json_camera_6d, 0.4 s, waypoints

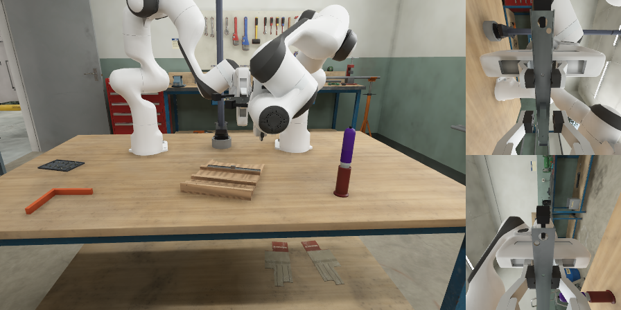R 37 -184 905, 5 34 -94, 0 94 34, 18. L 82 -176 882, -4 -35 94, 0 -94 -35, 24. Camera 1186, 0 -94 -33
{"right": {"position": [0.037, -0.184, 0.905], "rotation": [-0.999, 0.014, -0.045, -0.002, 0.940, 0.342], "gripper": 0.018}, "left": {"position": [0.082, -0.176, 0.882], "rotation": [-0.999, 0.010, -0.039, 0.004, -0.938, -0.346], "gripper": 0.024}}

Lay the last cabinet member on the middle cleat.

{"right": {"position": [0.037, -0.184, 0.905], "rotation": [-0.999, 0.014, -0.044, -0.002, 0.939, 0.343], "gripper": 0.000}, "left": {"position": [0.083, -0.179, 0.889], "rotation": [-0.999, 0.011, -0.044, 0.005, -0.938, -0.347], "gripper": 0.000}}
